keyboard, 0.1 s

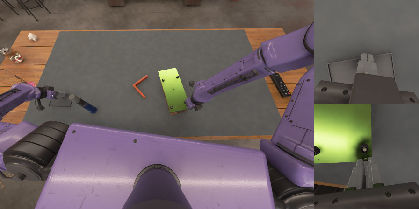R 195 641 229, 0 100 0, 93 0 37, 11. L -647 710 352, 13 91 40, 95 0 -31, 2. Base. Camera 730, 0 93 36, 100 0 0

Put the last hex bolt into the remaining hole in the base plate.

R> r6 L> x2
